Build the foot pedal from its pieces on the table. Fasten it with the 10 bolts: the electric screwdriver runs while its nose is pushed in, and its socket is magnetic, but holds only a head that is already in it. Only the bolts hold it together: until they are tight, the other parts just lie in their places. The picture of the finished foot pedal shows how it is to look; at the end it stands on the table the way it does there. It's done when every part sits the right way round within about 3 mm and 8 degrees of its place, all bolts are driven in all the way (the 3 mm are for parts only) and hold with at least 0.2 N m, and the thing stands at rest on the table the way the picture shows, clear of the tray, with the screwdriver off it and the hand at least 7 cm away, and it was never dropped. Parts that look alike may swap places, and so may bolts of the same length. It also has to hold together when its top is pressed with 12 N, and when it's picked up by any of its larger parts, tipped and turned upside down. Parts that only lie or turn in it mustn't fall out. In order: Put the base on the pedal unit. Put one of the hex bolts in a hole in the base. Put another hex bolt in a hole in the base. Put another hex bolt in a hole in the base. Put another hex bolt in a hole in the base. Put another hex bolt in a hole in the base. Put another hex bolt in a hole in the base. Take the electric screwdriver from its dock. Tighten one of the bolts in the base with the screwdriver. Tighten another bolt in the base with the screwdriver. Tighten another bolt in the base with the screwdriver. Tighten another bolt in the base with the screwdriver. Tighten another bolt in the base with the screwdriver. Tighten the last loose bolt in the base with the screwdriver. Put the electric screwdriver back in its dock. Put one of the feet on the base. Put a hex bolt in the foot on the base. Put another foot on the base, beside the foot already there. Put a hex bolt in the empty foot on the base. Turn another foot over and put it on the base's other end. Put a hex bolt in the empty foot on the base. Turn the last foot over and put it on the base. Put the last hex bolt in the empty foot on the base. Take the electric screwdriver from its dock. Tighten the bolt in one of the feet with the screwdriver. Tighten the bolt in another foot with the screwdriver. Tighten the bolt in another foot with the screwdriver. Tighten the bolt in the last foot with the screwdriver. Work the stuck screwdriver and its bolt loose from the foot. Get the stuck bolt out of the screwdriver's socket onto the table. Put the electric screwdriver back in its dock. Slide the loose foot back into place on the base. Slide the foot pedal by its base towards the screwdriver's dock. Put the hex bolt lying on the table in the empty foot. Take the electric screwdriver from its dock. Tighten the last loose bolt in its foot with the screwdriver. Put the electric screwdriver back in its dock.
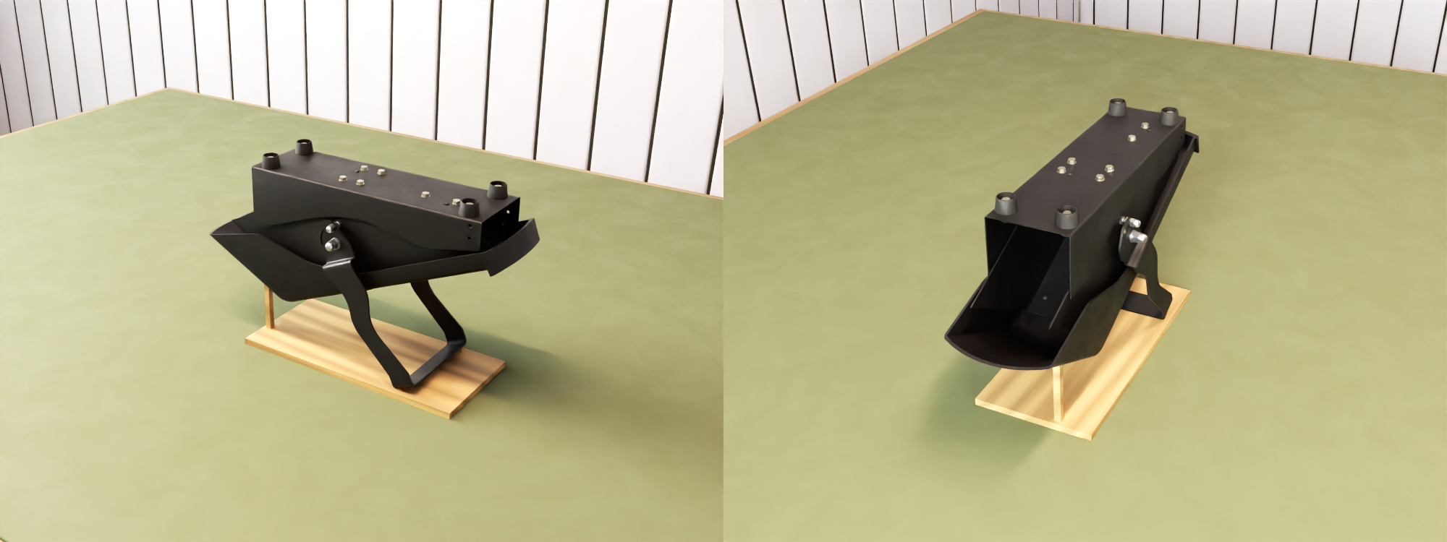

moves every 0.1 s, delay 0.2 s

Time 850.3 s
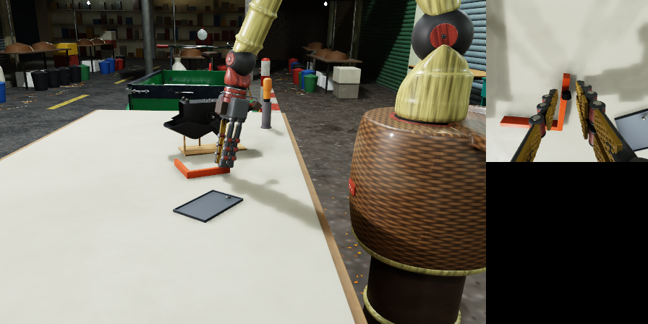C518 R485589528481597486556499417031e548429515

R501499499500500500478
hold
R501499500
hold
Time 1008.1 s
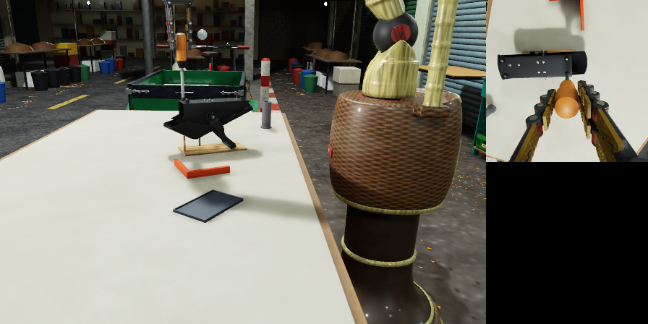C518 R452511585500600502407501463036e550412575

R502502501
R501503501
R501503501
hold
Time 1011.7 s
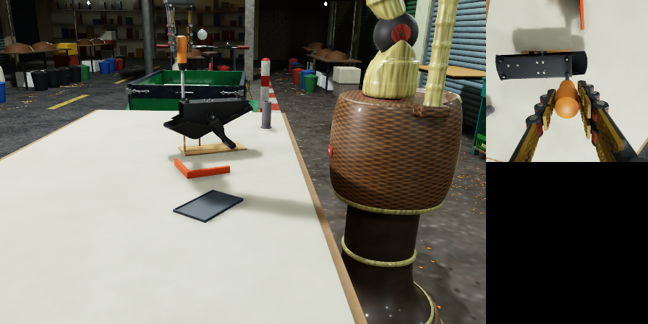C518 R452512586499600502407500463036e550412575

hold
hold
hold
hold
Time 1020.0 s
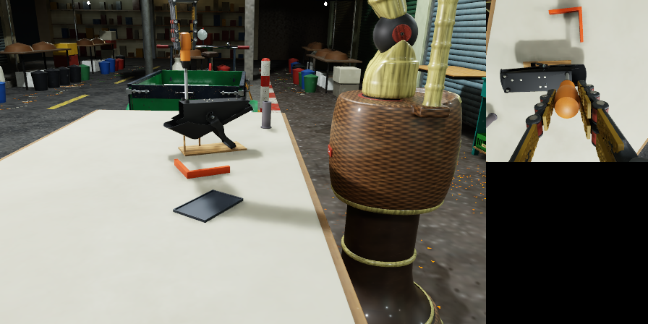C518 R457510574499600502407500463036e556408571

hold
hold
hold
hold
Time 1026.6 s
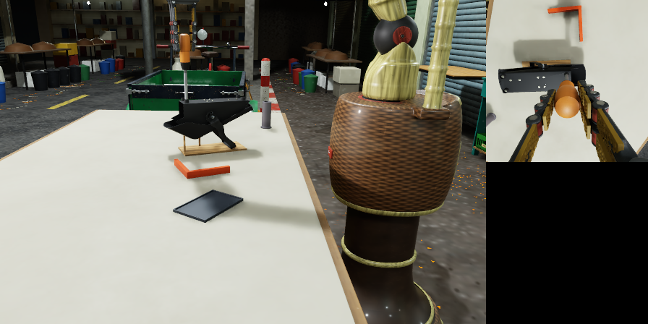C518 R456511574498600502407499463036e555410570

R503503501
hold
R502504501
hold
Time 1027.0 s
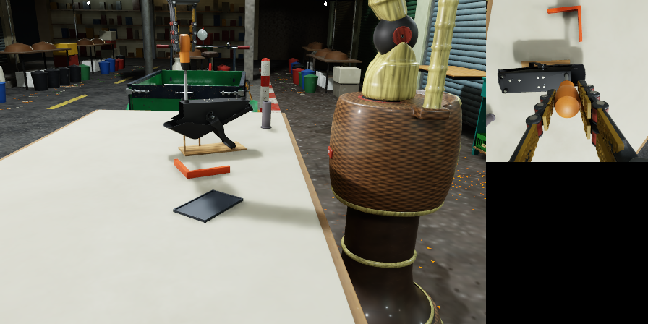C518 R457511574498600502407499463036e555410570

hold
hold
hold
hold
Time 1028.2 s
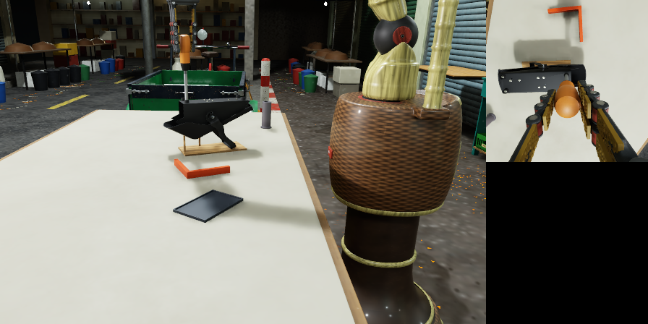C518 R456512574498600502407499463036e555410570

hold
hold
hold
hold
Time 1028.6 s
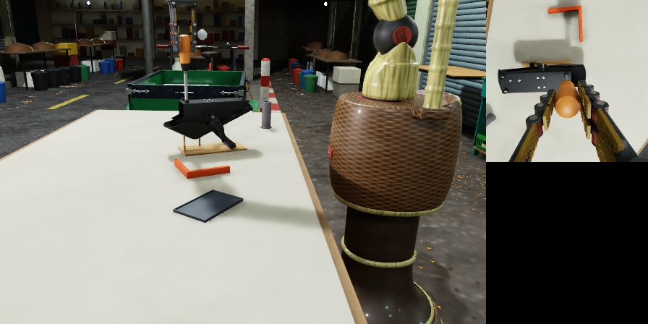C518 R456512574498600502407499463036e555410570

hold
hold
R502505501
hold
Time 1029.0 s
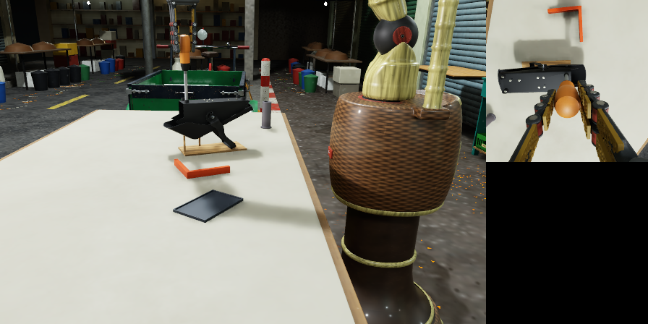C518 R456512574498600502407499463036e555410570

R503504501
hold
hold
hold
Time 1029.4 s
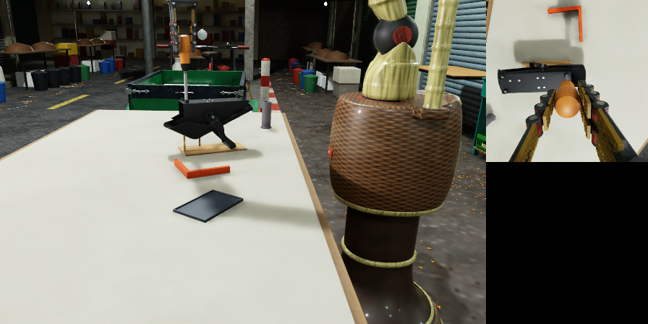C518 R456512574498600502407499463036e555410570

hold
R501504502
hold
hold
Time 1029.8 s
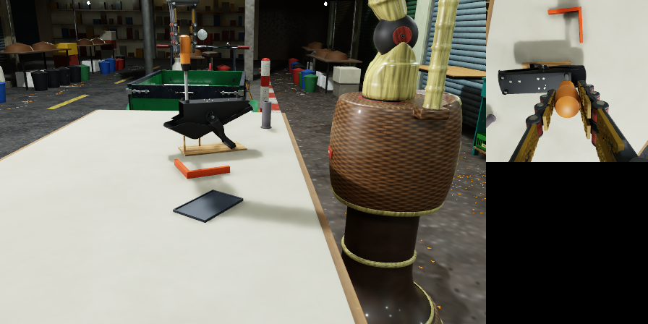C518 R457512574499600501407499463036e555410571

R502503502
hold
hold
hold
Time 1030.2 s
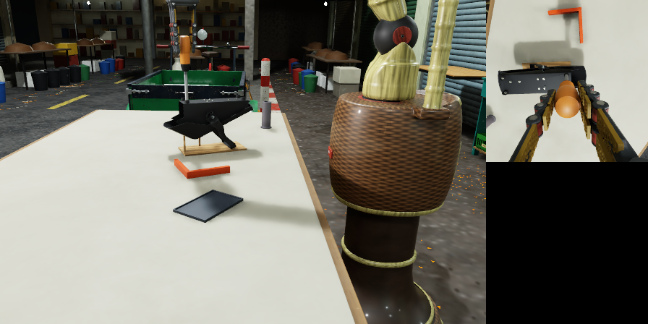C518 R456512574499600501407500463036e554410571

hold
hold
R502504502
hold
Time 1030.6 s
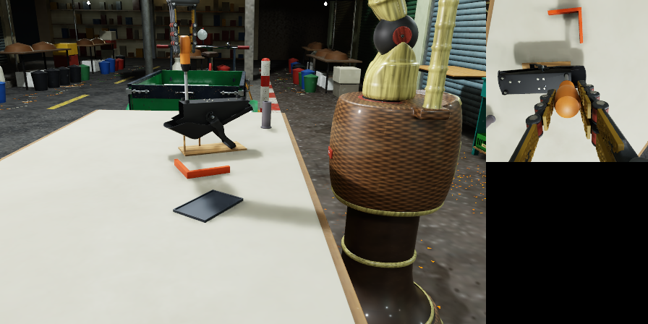C518 R457512574499600501407499463036e555410571

hold
hold
hold
hold
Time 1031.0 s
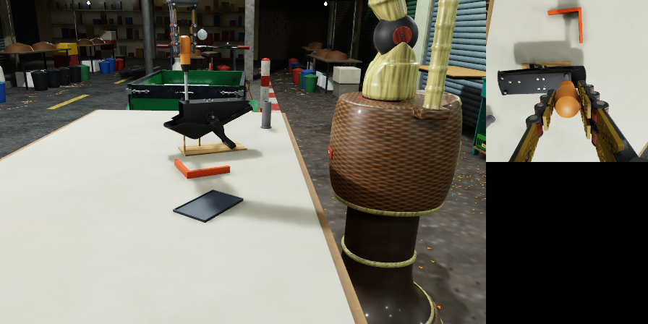C518 R457512574499600501407499463036e555410571

hold
hold
hold
hold
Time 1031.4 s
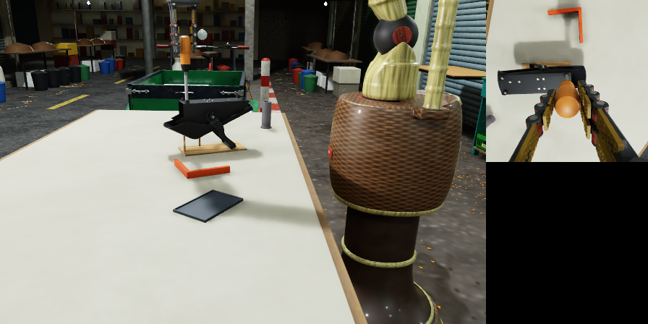C518 R457512574499600501407499463036e555410571

R502503502
hold
R502504501
R501504501
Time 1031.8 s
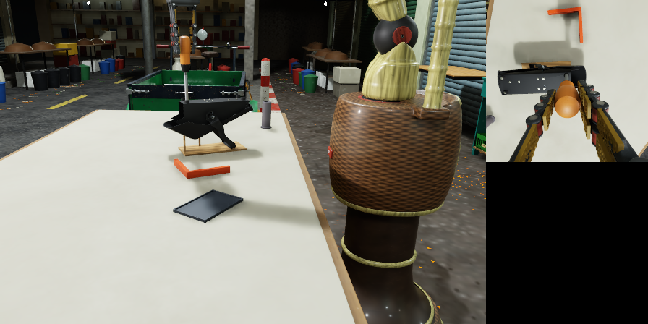C518 R457513574499600501407499463036e555410571

hold
hold
hold
hold
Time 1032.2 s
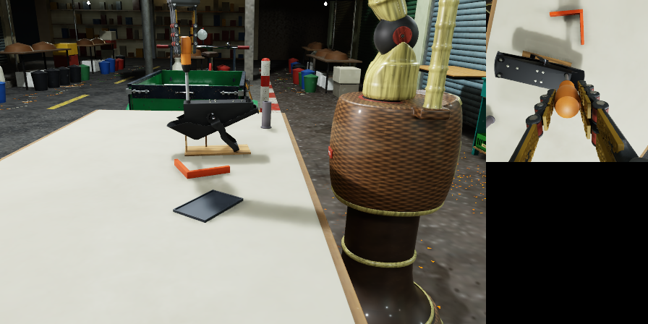C518 R457513574500600499408500461036e554411571

hold
hold
hold
R502503503
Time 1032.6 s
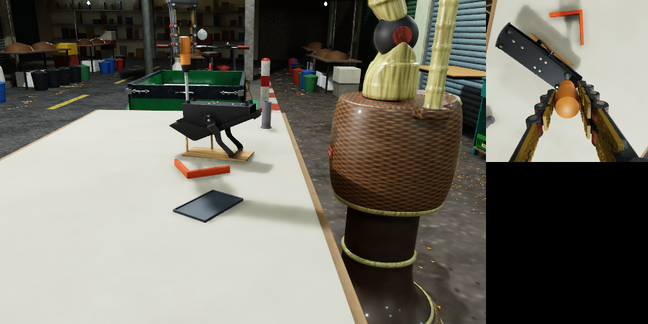C518 R457513573500600499408500462036e554411571

hold
hold
R503504502
hold
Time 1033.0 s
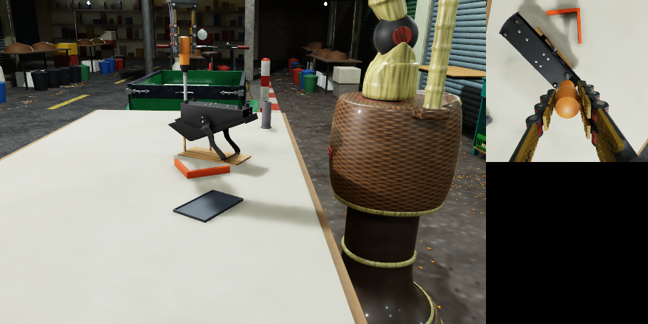C518 R456513574498600500407498462036e555410571

hold
R503504503
hold
hold
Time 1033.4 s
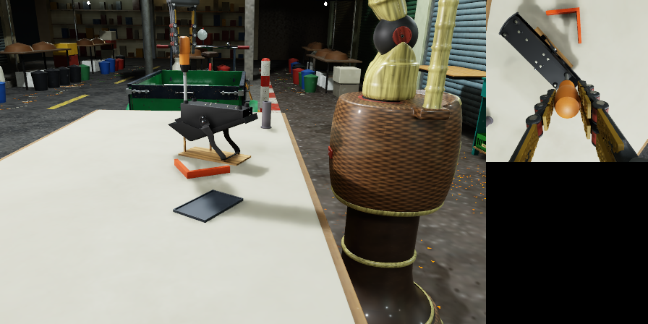C518 R456513574497600500407498463036e555410571

hold
hold
hold
Re493509498
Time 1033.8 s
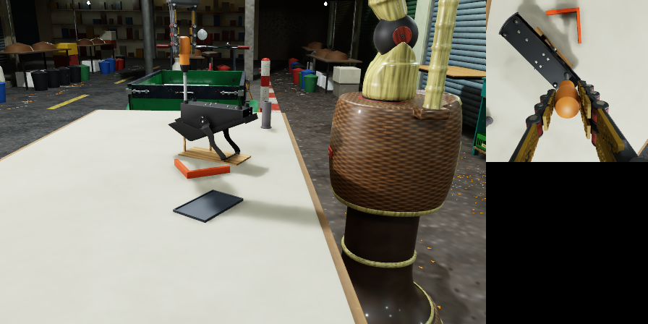C518 R456513574497600500407498463036e555410571

hold
hold
hold
hold
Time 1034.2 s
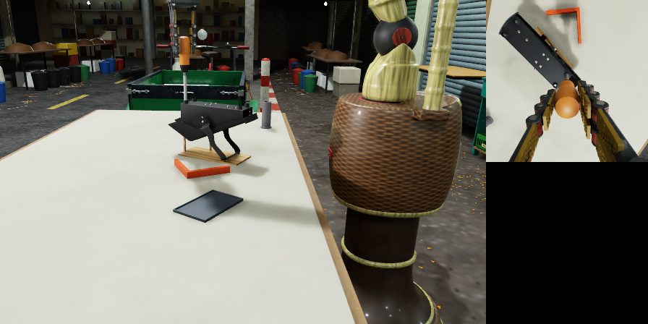C518 R456513574497600500407498463036e555411571

hold
hold
hold
hold
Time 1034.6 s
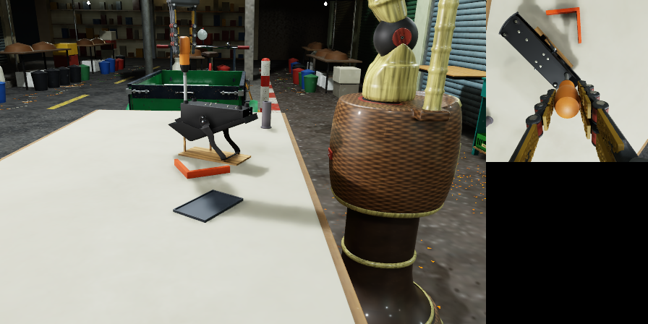C518 R456513574497600500407498463036e555411571

hold
hold
hold
hold
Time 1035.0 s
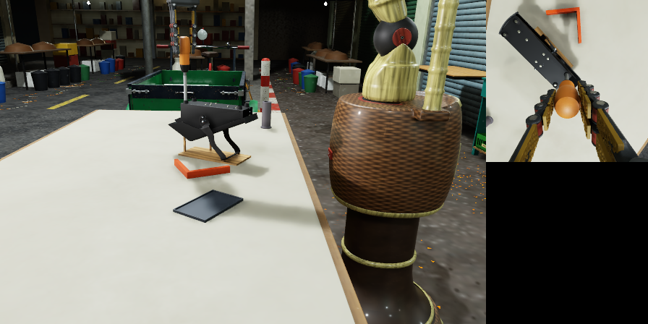C518 R456513574497600500407498463036e555411571

hold
hold
hold
hold
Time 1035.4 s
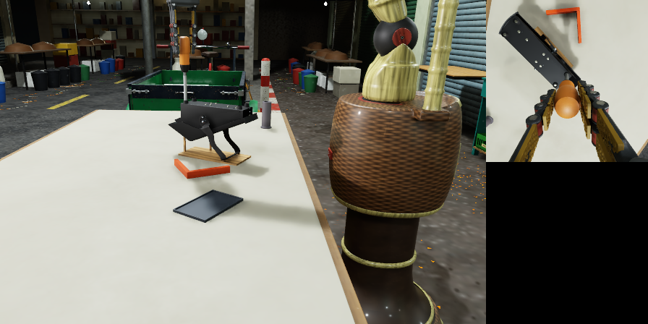C518 R456513574497600500407498463036e555411571

hold
hold
R503504502
hold
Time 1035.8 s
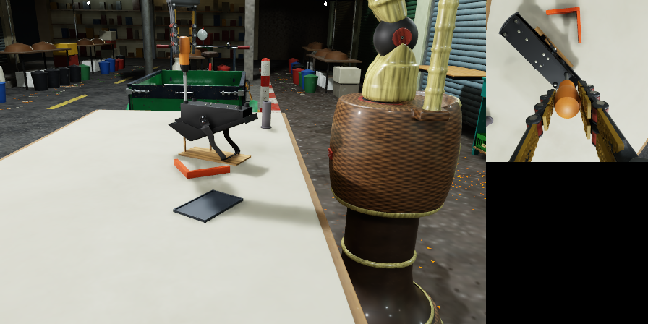C518 R456513574497600500407498463036e555411571

hold
hold
hold
hold
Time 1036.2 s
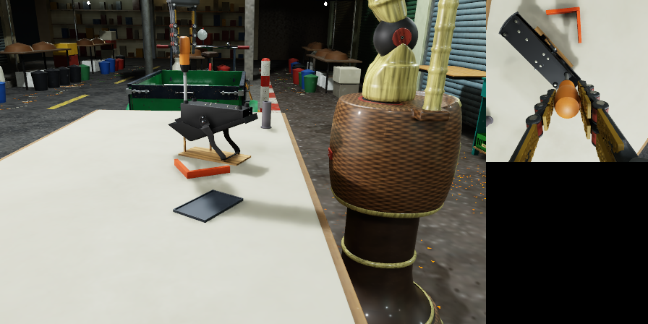C518 R456513574497600501407498463036e555411571

hold
hold
hold
hold
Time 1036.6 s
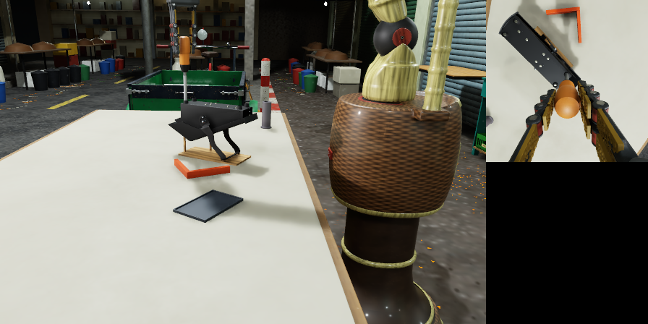C518 R456513574497600501407498463036e555411571

hold
hold
hold
hold
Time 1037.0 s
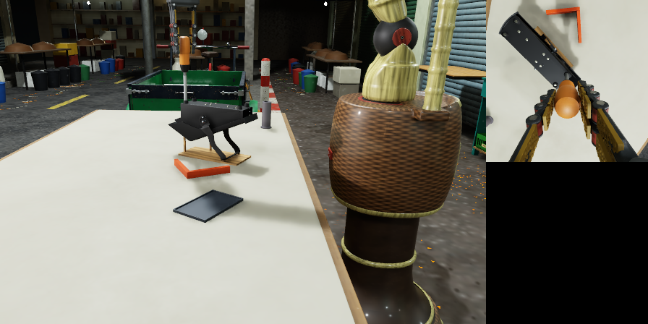C518 R456513574497600501407498463036e555411571

hold
hold
hold
hold
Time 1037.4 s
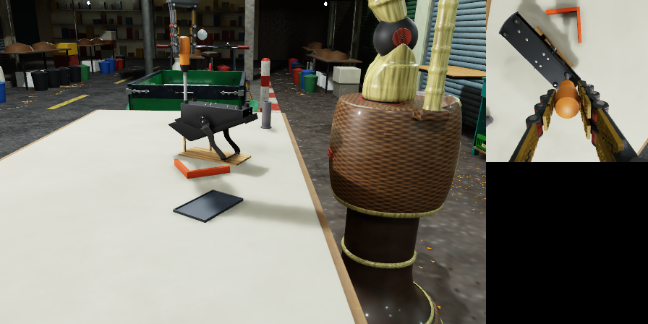C518 R456513574497600501407498463036e555411571

hold
hold
hold
hold
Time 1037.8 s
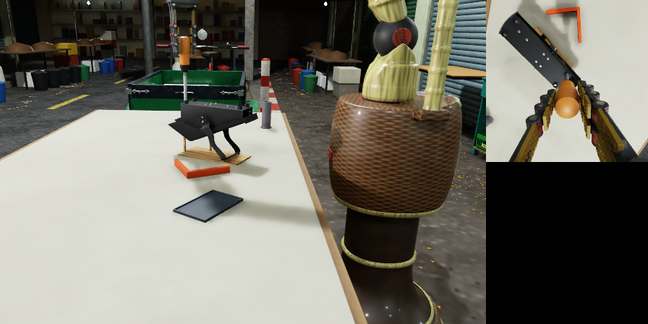C518 R456513574497600501407498463036e555411571

hold
hold
hold
hold
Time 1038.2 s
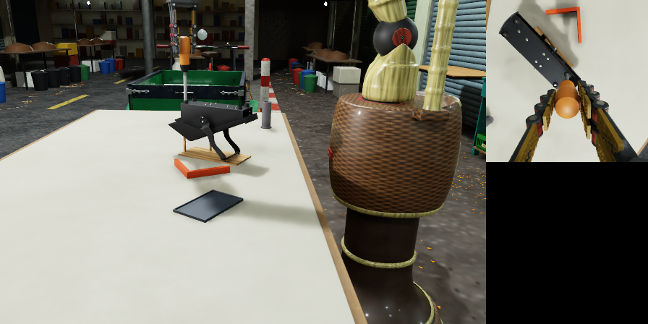C518 R456513574497600501407498463036e555411571

hold
hold
hold
hold
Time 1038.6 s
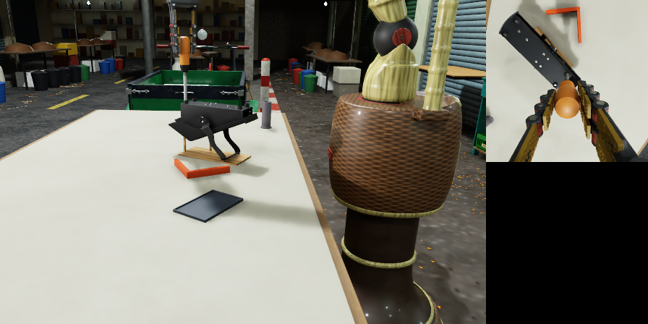C518 R456513574497600501407498463036e555411571

hold
hold
hold
hold
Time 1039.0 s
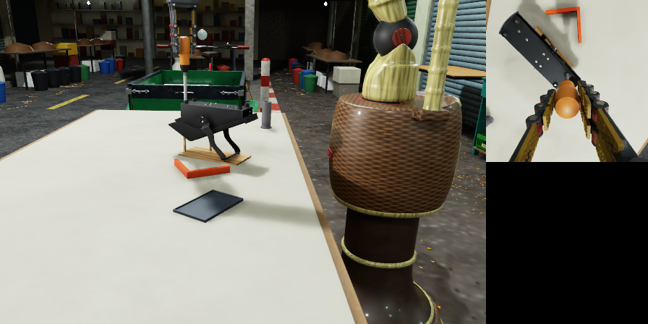C518 R456513574497600501407498463036e555411571

hold
hold
hold
hold
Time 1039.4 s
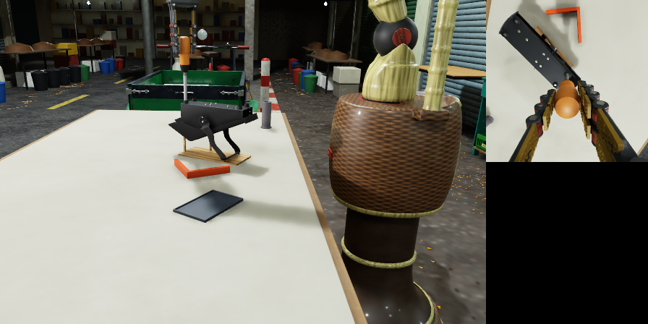C518 R456513574497600501407498463036e555411571

hold
hold
hold
hold
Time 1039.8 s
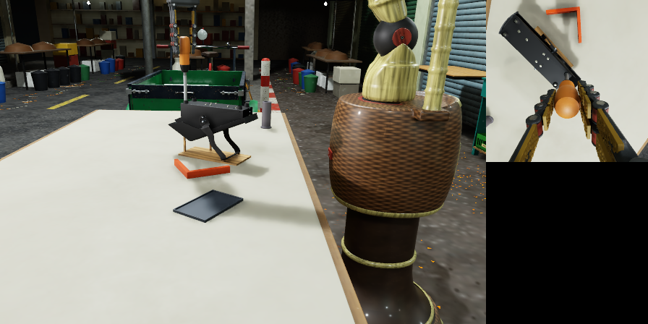C518 R456513574497600501407498463036e555411571

hold
hold
hold
hold
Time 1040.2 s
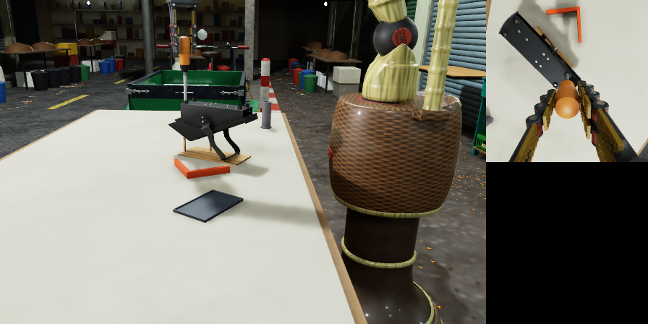C518 R456513574497600501407498463036e555411571

hold
hold
hold
hold
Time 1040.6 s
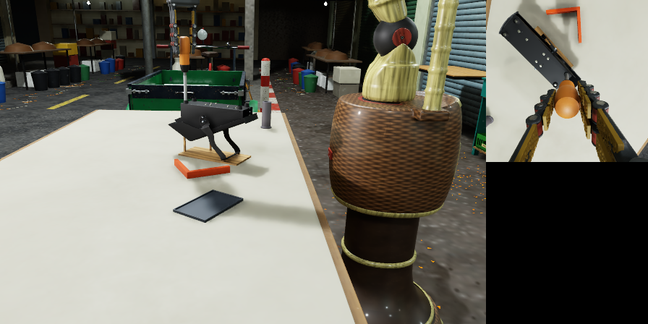C518 R456513574497600501407498463036e555411571

hold
hold
hold
hold
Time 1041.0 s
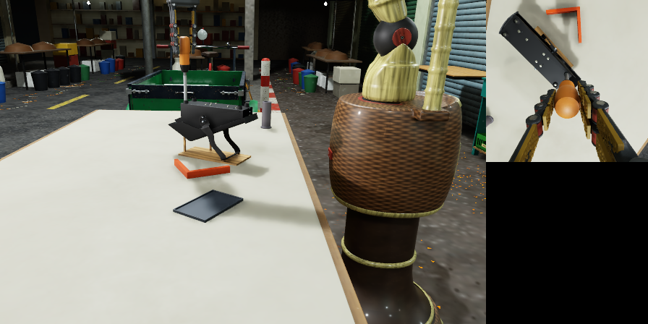C518 R456513574497600501407498463036e555411571

hold
hold
hold
hold
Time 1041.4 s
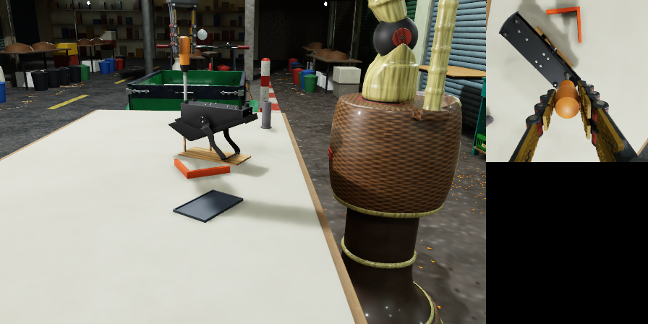C518 R456513574497600501407498463036e555411571

hold
hold
hold
hold
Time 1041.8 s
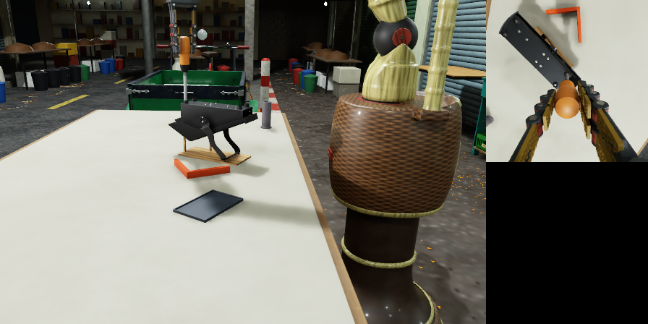C518 R456513574497600501407498463036e555411571

hold
hold
hold
hold
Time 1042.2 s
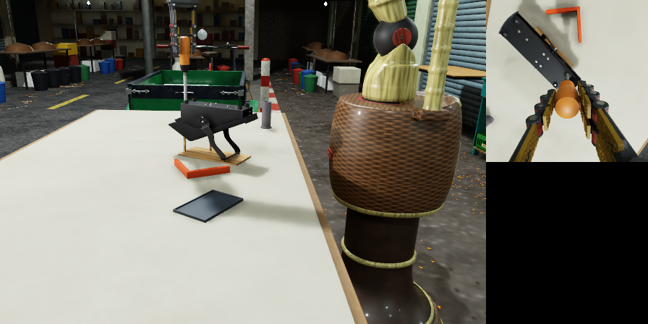C518 R456513574497600501407498463036e555411571

hold
R502504501
R501503500
R501502499
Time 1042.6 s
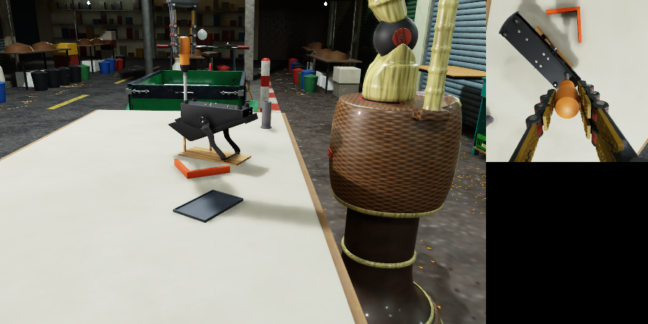C518 R456513574497600501407498463036e555411571

R501501499
R501501499
hold
R502500500
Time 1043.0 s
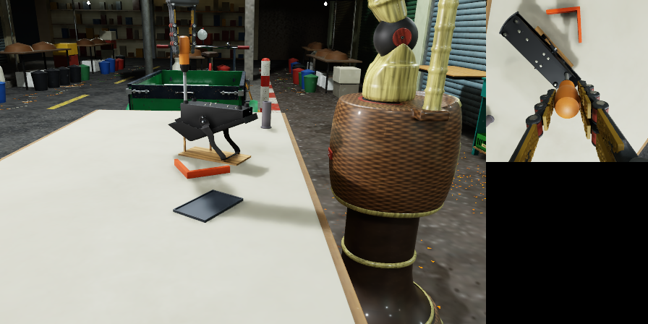C518 R456513573498600502407499463036e555411570

hold
R502499501
hold
hold
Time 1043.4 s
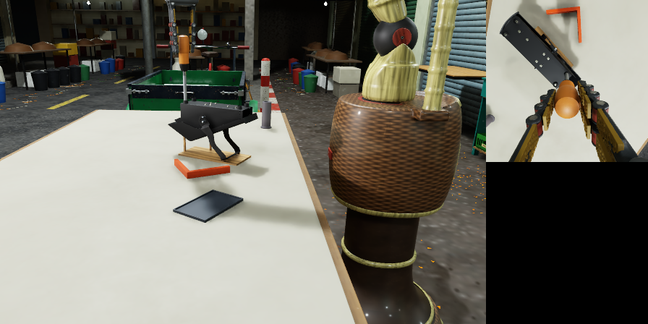C518 R456512573498600502407499463036e555411570

hold
hold
hold
hold
